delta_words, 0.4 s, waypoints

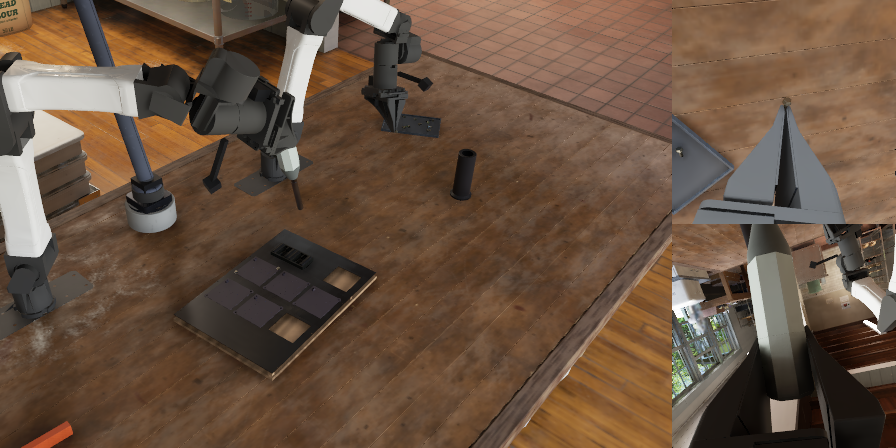R -65 591 1016, 63 34 69, -71 -9 70, 34. L 170 818 1478, 1 96 -29, -85 -14 -51, 2. Camera 883, 2 60 80, 100 -4 0

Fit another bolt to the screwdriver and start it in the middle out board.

R left 1 down 9 away 45 tipnear 2 ccw 6 tipright 7 close 10 L left 26 up 19 near 123 tipnear 15 cw 23 tipright 3 close 2
